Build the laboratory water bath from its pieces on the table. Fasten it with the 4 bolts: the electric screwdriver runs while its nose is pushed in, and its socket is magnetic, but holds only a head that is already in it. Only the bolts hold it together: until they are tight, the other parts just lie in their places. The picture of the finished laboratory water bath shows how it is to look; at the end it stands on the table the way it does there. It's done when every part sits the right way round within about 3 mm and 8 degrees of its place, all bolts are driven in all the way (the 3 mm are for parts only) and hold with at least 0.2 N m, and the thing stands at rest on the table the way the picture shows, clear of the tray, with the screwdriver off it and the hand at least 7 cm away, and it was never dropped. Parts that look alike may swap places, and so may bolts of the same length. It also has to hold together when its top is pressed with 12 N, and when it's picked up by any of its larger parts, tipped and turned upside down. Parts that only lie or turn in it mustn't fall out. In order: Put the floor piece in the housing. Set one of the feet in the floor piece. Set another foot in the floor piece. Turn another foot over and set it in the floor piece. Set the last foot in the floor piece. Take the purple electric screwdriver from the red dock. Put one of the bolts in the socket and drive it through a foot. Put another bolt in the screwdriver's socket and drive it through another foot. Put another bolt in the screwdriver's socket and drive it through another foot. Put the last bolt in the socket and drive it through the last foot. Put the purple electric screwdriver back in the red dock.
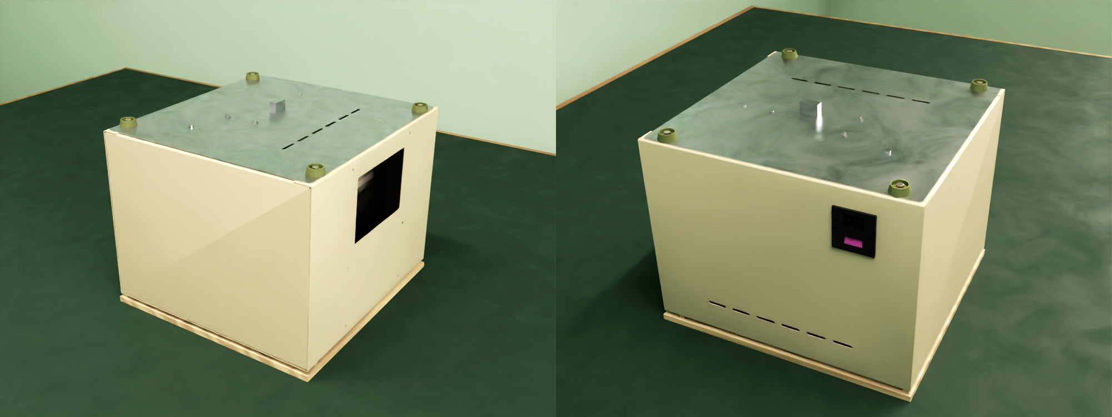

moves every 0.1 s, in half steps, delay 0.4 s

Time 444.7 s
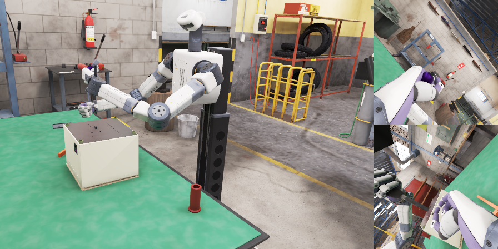C519 R386609616574478436435500424000t517540605i519552608m507543568r490541561l479540555e428621720 L389563633524491597597511477000t535437603i520463569m505464569r491468565l478470562e475599558

hold
Lr498489486
hold
hold
Ll499490483
hold
Li501492490
hold
Lr499489486
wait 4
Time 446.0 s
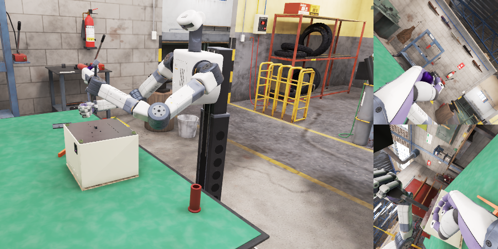C519 R386609616574478436435500424000t517540605i519552608m507543568r490541561l479540555e428621720 L389563633524491597597511477000t535437603i520463569m505464569r491468565l479470562e475599558

hold
Lr500489487
hold
hold
hold
Ll500489484
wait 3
Lr499489486
hold
hold
Ll499490483
R500498500
R500498500501500493500
R500496500501500487500 Ll499490484
R500496500499500483500
R500496500500500485500
R500498500500500489500 Lr498489486
R500498500 Li502492491
hold
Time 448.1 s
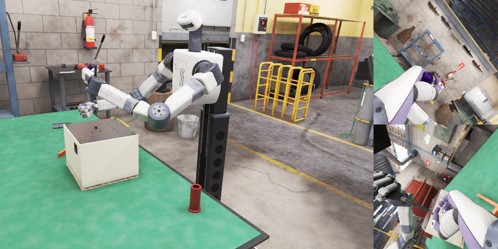C519 R386609616572473436435505424000t517540605i519552608m507543568r490541561l479540555e428621720 L389563633524491597597511477000t535437603i520463569m505464569r491468565l478470562e475599558

hold
hold
hold
hold
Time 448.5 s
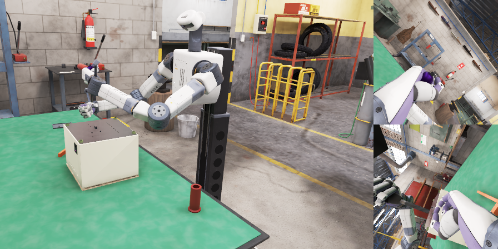C519 R386608616571470436435508424000t517540605i519552608m507543568r490541561l479540555e429621721 L389563633524491597597511477000t536437603i520463569m505464569r490468565l478470562e475599558

Lr499489487
hold
hold
Li501491491
hold
hold
Ll500489483
Li501492490r500489486
hold
hold
hold
hold
hold
hold
Lr499489486
hold
hold
Ll499490484
hold
hold
hold
Lr498489486
hold
hold
hold
hold
hold
hold
hold
Lr499489487
hold
hold
hold
hold
Lr500489486
hold
hold
hold
hold
hold
hold
hold
Lr499489486
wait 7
Rt501502499 Lr498489486
hold
hold
hold
hold
hold
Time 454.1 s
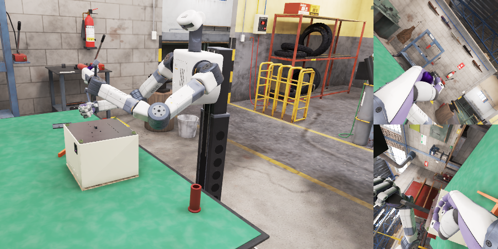C519 R386608616571470436435508424000t518540605i519552608m507543568r490541561l479540555e429621721 L389563633524491597597511477000t536437603i520463569m505464569r491468565l478470562e475599558

R500496500500498500500
R499492498500496500500 Ll500489483
R497492499 Lr499489487
R497492499500496500500
R499494498
R499494498
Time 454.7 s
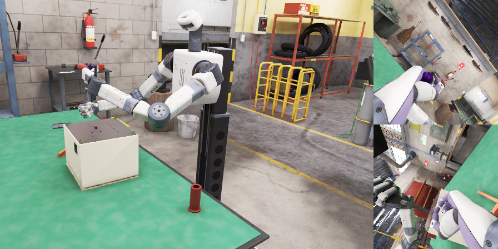C519 R386607616571470437436508424000t518540605i519552608m507543568r490541561l479540555e428621720 L389563633524491597597511477000t536437603i520463569m505464569r490468565l478470562e475599558

R499496498
R498494501
Lr500489486
Rt500502499 L501500502500500500500l499490484
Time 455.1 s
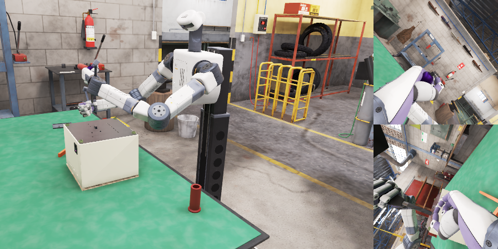C519 R385606616573470438437508423000t518540605i519552608m507543568r490541561l479540555e427620719 L389563633524491597597511477000t536437603i520463569m505464569r491468565l479470562e475599558

hold
hold
hold
hold
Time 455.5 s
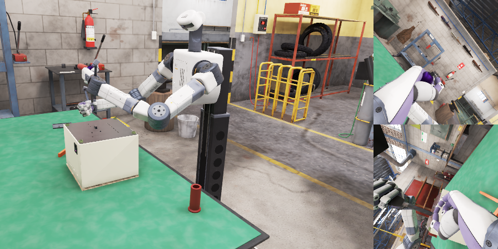C519 R385606616573470438437508423000t518540605i519552608m507543568r490541561l479540555e427620719 L389563633524492597597511477000t536437603i520463569m505464569r491468565l479470562e475599558

hold
R502500499 Lr499489486
R502504499
R502506499
R500508500
R500510500
R501510502
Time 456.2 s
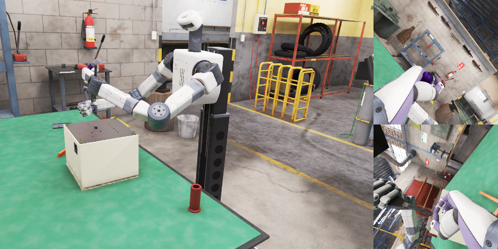C519 R385606616573470438437508423000t518540605i519552608m507543568r490541561l479540555e427620719 L389563633524492597597511476000t536437603i520463569m505464569r491468565l478470562e475599558

R503510501 Li500491491r498489487
hold
hold
hold
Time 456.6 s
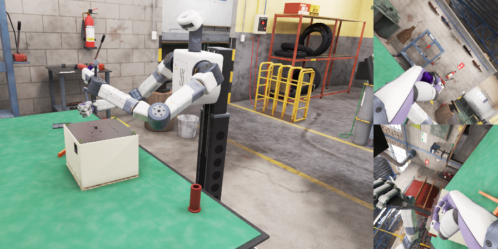C519 R385607616573470438437508423000t518540605i519552608m507543568r490541561l479540555e427620719 L389563633524491597597511477000t536437603i520463569m505464569r491468565l478470562e475599558

hold
Li501492491
Lr499489486
hold
Li502492490
hold
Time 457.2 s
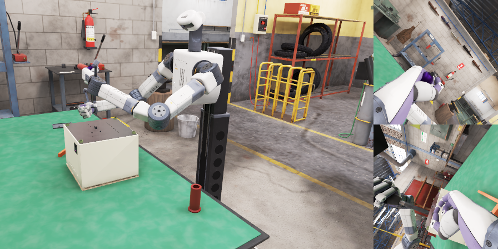C519 R385608616573470438437508423000t518540605i519552608m507543568r490541561l479540555e428621719 L389563633524491597597511477000t535437603i520463569m505464569r491468565l478470562e475599558

hold
hold
hold
Lr500489486
hold
hold
hold
hold
hold
hold
hold
Lm500491488r499489486
hold
hold
Ll500490483
Li501491491
hold
Lr498489487
hold
hold
Li501492490
hold
Ll499490484
hold
hold
Lr499489486
hold
hold
hold
hold
hold
Lr500489487
Ll500489483
hold
hold
hold
hold
hold
hold
Lr499489486
Ll499490484
hold
hold
hold
hold
Lr498489487
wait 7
Lr499489487
hold
hold
hold
hold
hold
Lr500489486
hold
hold
hold
hold
Rt501502499
hold
hold
R501498502 Lr499489487
R501492502
R502488504
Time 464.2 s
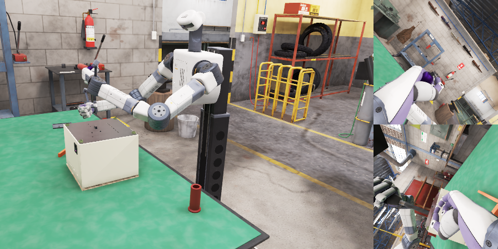C519 R385608616573470438437508423000t518540605i519552608m507543568r490541561l479540555e428621719 L389563633524491597597511477000t535437603i520463569m506464569r491468565l478470562e475599558

R502488504
R502492504
R501494502
R500494500
